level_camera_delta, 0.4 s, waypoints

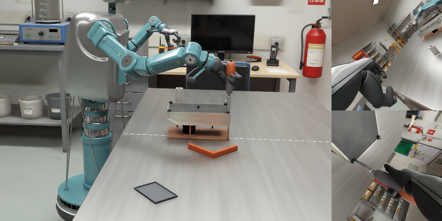R 293 327 1589, 71 44 -55, 56 11 82, 0, tips 64 97 79, 21 31 72, 6 31 69. L 64 311 2617, 33 90 -27, -70 43 57, 15, tips 17 -25 106, 17 -68 108, 7 -44 74. Base. Camera 1323, 0 26 96, 100 -2 0

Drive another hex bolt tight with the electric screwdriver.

R500505500500500500500t499499500i501501493m499505490 L500500500500500500501t500500500i500501500m500500499 B500500500
